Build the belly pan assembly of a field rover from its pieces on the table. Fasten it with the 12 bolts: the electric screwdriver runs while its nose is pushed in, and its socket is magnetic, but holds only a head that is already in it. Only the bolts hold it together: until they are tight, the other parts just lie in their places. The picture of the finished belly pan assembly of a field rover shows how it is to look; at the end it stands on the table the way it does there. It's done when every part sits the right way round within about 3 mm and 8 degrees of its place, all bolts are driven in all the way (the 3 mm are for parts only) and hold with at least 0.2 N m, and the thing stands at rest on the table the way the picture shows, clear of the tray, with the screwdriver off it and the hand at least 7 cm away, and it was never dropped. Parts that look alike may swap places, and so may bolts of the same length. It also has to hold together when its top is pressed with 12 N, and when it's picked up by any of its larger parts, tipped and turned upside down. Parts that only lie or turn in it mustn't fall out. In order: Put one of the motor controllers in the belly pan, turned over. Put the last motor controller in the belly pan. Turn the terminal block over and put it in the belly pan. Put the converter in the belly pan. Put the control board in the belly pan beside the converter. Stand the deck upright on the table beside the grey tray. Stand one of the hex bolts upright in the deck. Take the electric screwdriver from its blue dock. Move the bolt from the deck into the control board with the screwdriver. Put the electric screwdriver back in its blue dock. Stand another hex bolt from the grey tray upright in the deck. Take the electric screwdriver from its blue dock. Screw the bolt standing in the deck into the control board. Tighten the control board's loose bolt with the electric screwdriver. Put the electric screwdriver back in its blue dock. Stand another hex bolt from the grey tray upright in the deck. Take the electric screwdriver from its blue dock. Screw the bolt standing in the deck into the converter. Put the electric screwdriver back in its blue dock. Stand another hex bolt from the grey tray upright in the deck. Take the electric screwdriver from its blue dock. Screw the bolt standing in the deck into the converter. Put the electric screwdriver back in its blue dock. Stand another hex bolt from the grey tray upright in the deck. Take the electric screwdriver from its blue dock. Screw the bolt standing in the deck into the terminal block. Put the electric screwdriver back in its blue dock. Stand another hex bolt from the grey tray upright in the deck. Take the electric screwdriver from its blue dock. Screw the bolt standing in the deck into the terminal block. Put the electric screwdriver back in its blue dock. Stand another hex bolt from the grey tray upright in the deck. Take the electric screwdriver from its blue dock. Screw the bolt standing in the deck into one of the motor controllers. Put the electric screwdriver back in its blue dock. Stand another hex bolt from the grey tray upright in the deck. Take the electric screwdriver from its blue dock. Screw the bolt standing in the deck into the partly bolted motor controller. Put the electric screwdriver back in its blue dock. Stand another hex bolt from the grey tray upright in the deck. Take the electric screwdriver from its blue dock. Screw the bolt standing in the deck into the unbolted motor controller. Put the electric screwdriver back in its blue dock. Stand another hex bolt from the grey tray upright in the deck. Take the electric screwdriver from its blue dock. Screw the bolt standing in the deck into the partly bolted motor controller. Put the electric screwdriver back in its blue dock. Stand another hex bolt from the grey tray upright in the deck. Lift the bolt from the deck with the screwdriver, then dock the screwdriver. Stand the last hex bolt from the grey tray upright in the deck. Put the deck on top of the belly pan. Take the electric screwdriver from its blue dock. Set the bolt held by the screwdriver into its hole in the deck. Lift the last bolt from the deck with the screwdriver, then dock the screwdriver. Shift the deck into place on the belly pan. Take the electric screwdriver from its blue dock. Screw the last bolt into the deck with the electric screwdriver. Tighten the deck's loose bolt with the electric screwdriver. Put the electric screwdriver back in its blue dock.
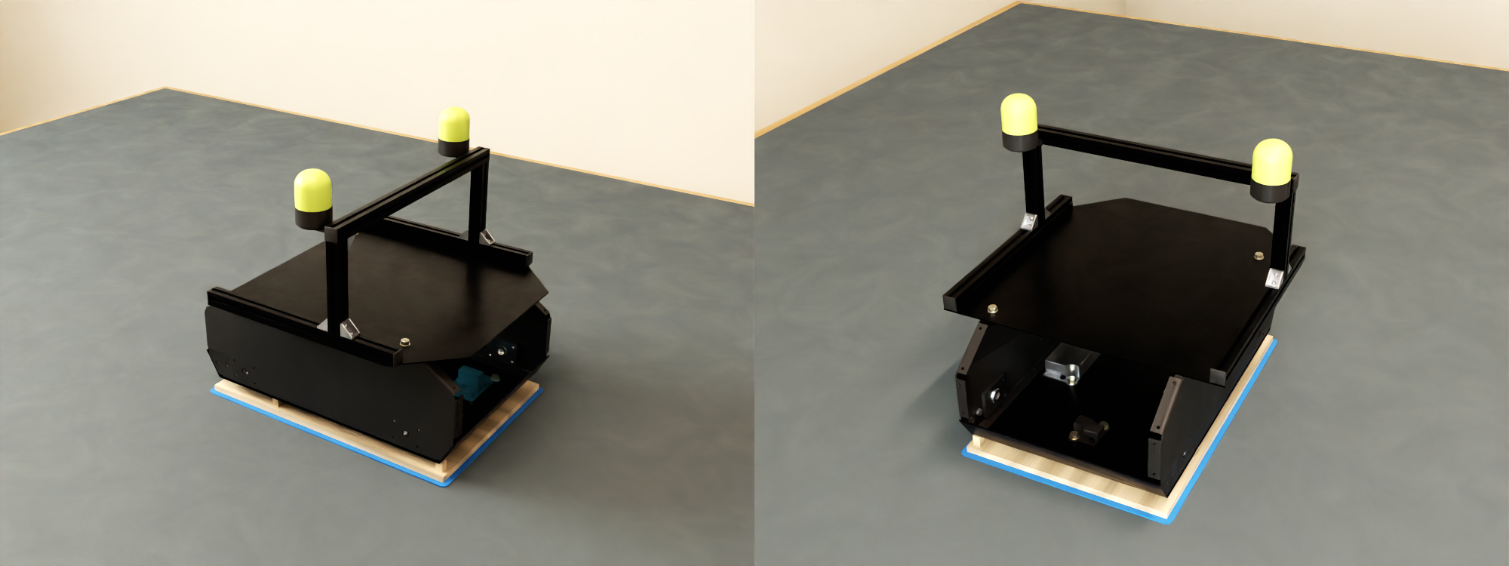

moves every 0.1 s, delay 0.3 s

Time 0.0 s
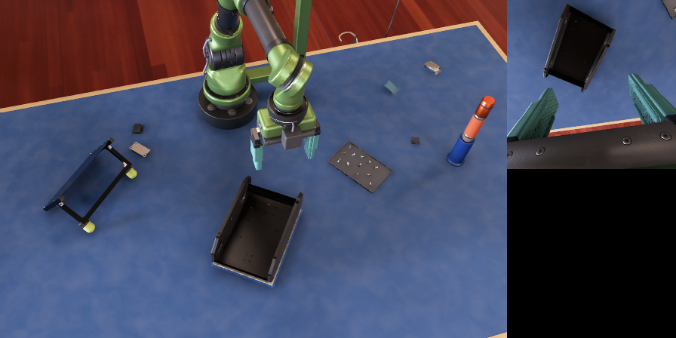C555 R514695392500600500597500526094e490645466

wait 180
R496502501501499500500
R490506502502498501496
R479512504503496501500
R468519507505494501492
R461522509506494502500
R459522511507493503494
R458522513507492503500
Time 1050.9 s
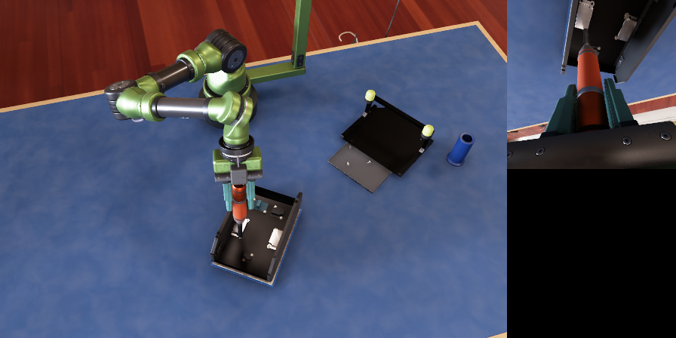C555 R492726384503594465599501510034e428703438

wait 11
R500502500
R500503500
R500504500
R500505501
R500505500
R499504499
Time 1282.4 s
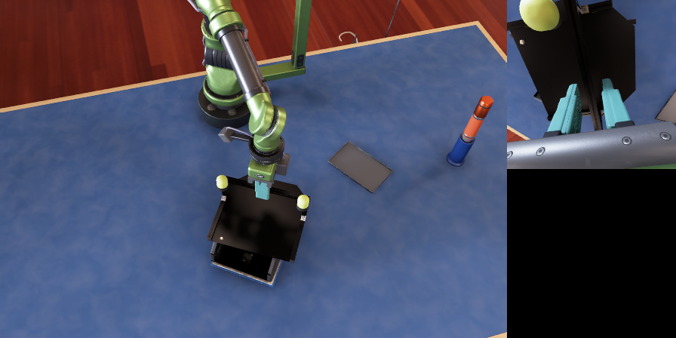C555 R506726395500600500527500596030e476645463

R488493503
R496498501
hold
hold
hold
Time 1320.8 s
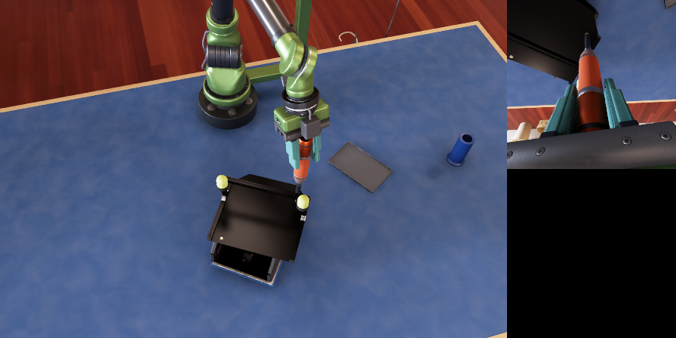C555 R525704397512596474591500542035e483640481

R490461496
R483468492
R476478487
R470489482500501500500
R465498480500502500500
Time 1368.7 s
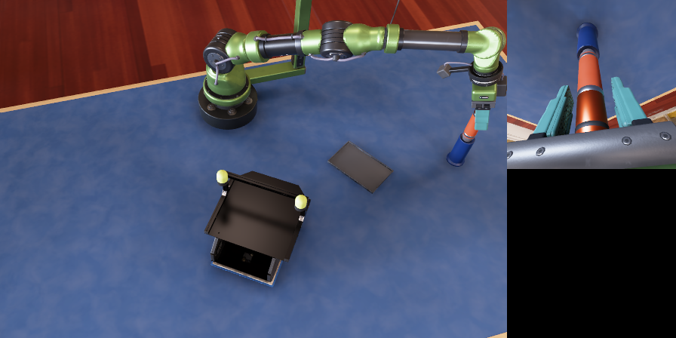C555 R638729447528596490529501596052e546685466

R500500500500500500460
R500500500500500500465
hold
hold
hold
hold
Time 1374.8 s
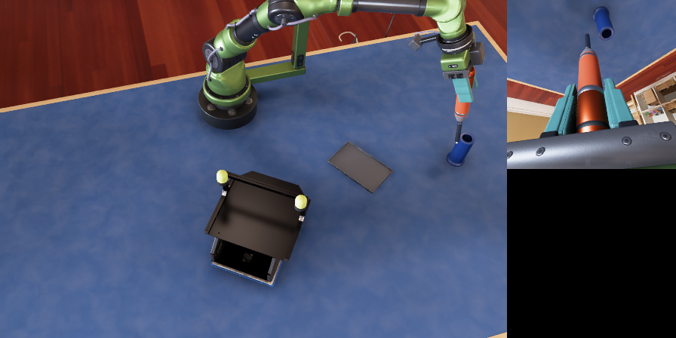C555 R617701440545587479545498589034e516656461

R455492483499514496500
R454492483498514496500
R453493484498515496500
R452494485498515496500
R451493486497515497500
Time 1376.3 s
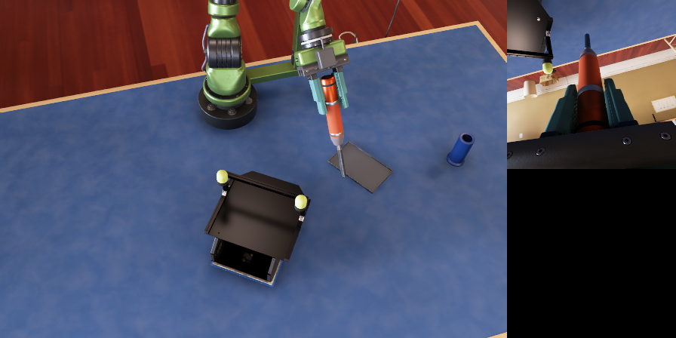C555 R538689419526571434596489526034e484644522

R452495490497510499500
R455498483500506500500
R458500478502502501500
R462504473507501502500
R466508470512501502500
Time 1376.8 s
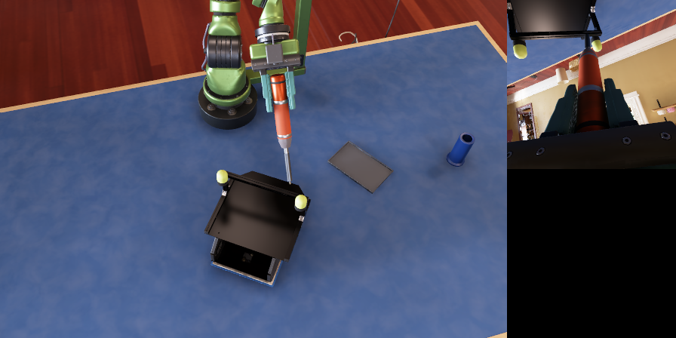C555 R513686416512565425599487504034e485650534

R469511468516500503500
R470512467519500504500
R470513466520500505500
R470513467519499505500
R474513471516499505500
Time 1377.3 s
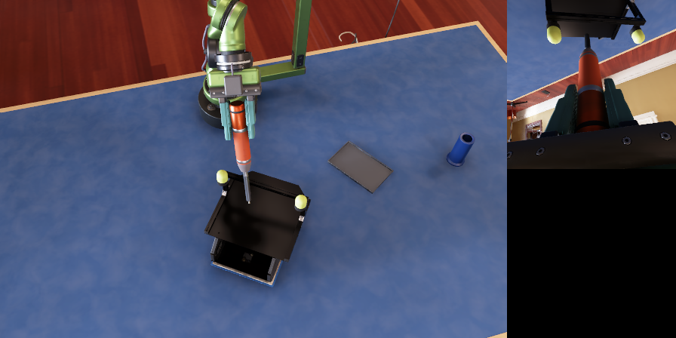C555 R491690399508580441600490500034e482642514

R480513477513499504500
R487512485508500503500
R493510493504500502500
R498505498
hold
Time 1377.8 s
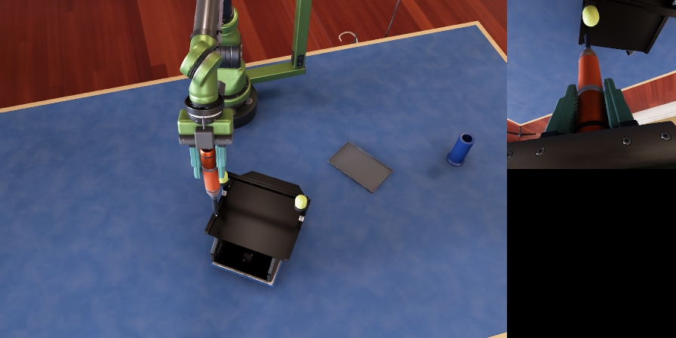C555 R478698384501595470600499499034e480640480

R500499500
hold
hold
hold
hold
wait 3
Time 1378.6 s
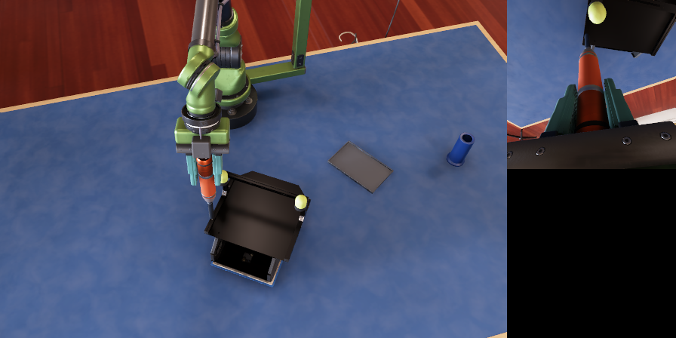C555 R476700383499596472600500499034e480641476

hold
hold
hold
hold
hold
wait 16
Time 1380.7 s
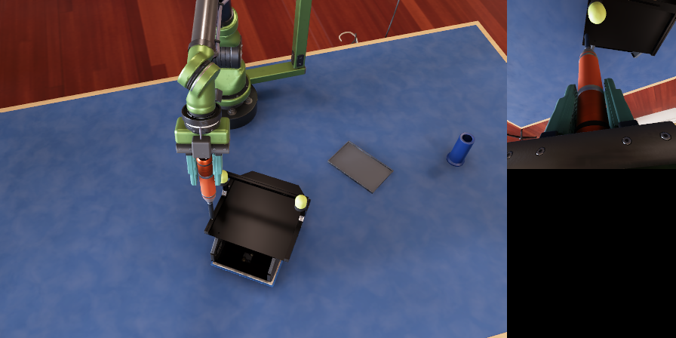C555 R476700383499596472600500499034e480641476

hold
hold
hold
hold
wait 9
R501499498
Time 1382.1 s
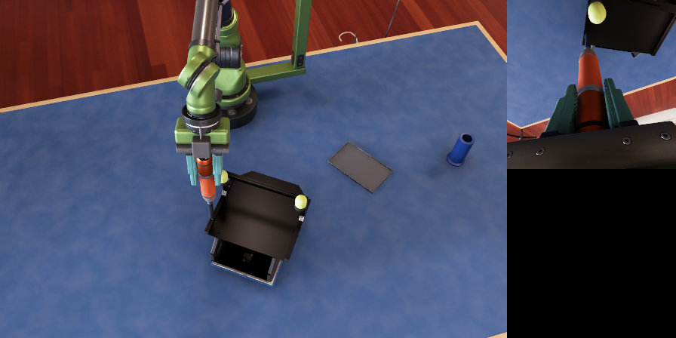C555 R476700383499596472600500499034e480641476

R503500494
R505500491
R506500489
R506501489
R506502490
R505502493
R503502496
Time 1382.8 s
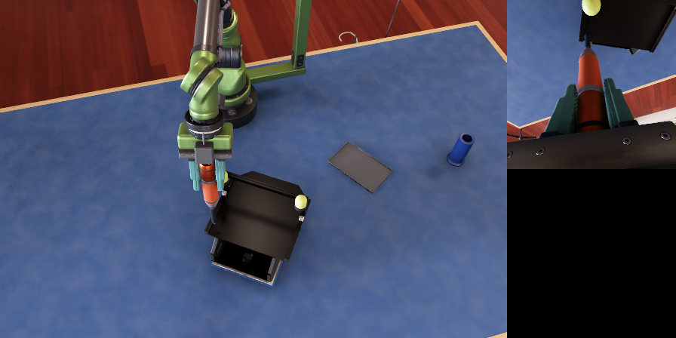C555 R478701379499596472600500499034e480642473

R501503498
R501504500
R500504501
R500503500
hold
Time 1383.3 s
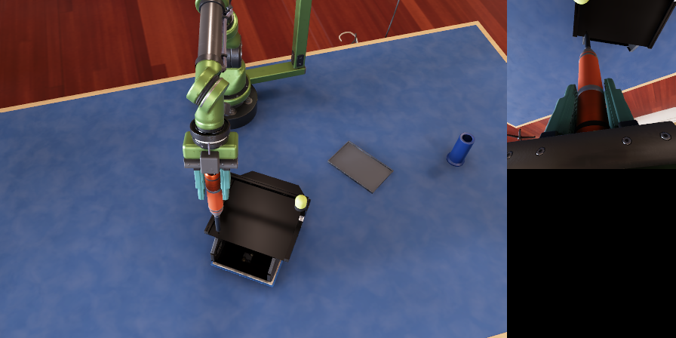C555 R480703376499596472600501499034e481643469

hold
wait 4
R499499501
hold
hold
hold
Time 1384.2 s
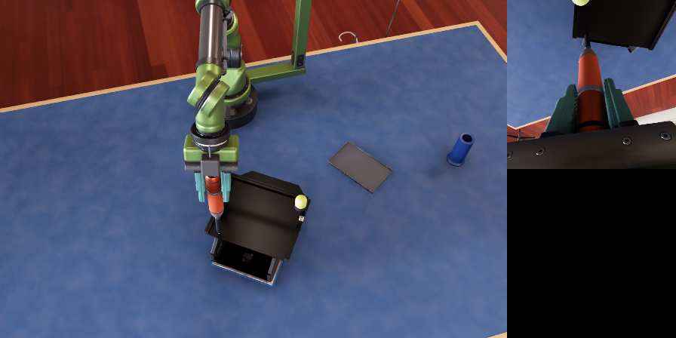C555 R481704376499596472600500499034e481643469

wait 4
R500500501
R500502500
R500502500
R500502500
hold
R500500500
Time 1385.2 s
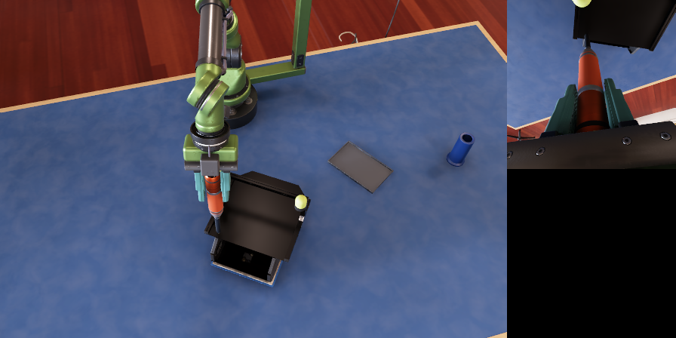C555 R480705376499596472600500499034e481643470

hold
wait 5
R500500500
R499500501
R499500501
hold
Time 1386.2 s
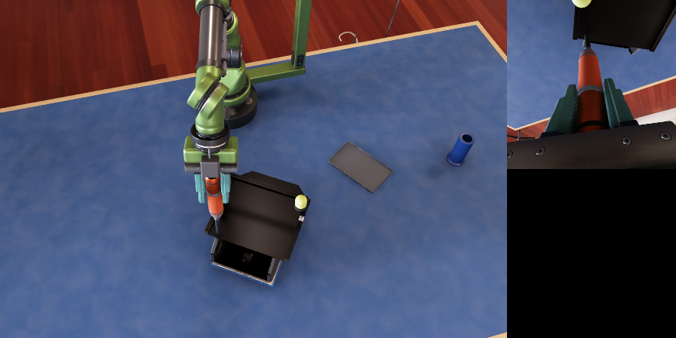C555 R480706376499596472600500499034e481643470

R500500500
R500500499
hold
R501500500
hold
R501500501
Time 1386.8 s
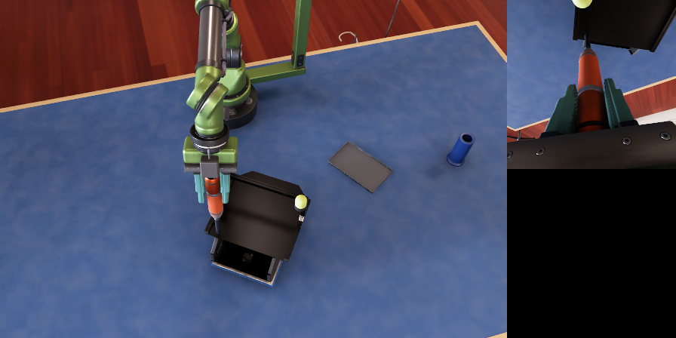C555 R480706376500596472600500499034e481643469

hold
R500500500
hold
hold
hold
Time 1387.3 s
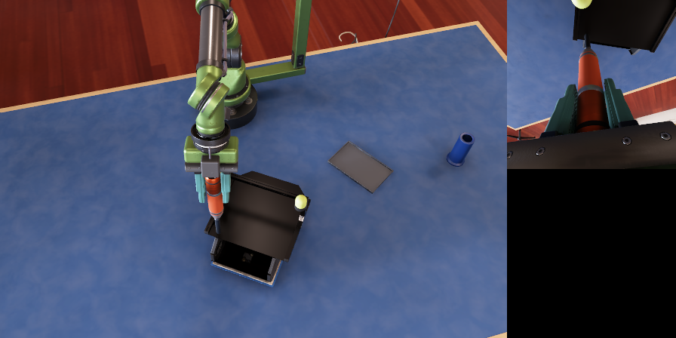C555 R480706376499596472600501499034e481643470

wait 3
R500501500
R500503500
R500504501
R499505501
R499505500
hold
R499504499
hold
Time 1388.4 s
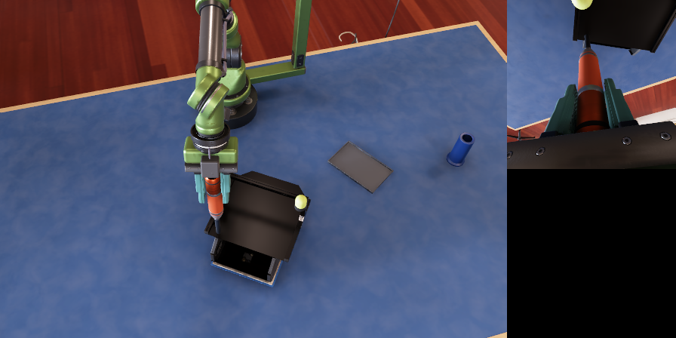C555 R480707376500596472600500499034e481643470

R500504499
R501505499
R501505500
R501505500
hold
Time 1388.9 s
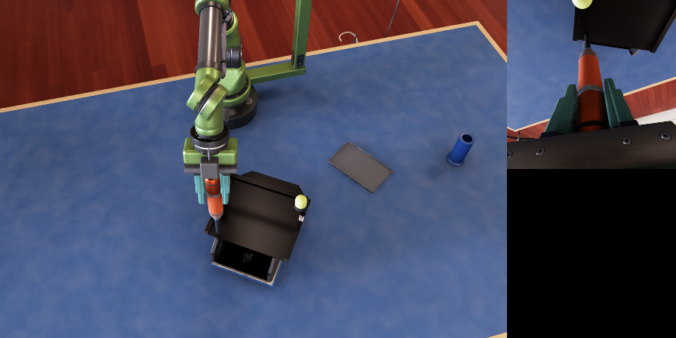C555 R480707376500596472600500499034e481643469

R500504501
hold
R500505500
hold
R500504499
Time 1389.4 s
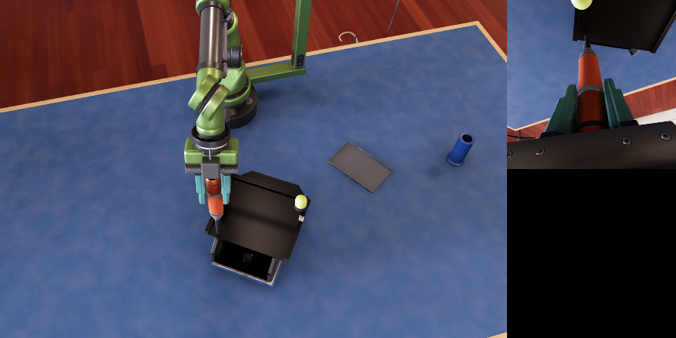C555 R480707376499596472600501499034e481643470

hold
hold
R500504500
hold
hold
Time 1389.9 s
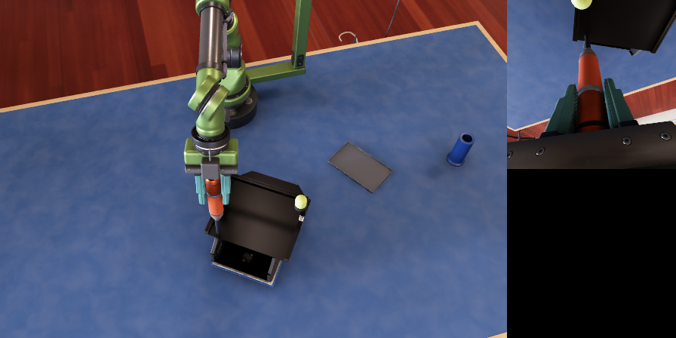C555 R480707376499596472600501499034e481643469

hold
hold
hold
hold
hold
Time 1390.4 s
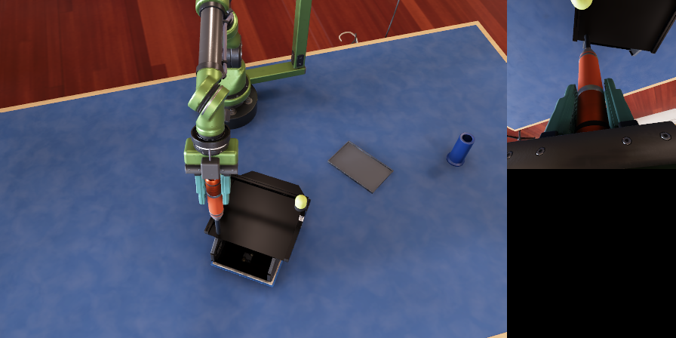C555 R480707376499596472600501499034e481643470

hold
hold
hold
hold
hold
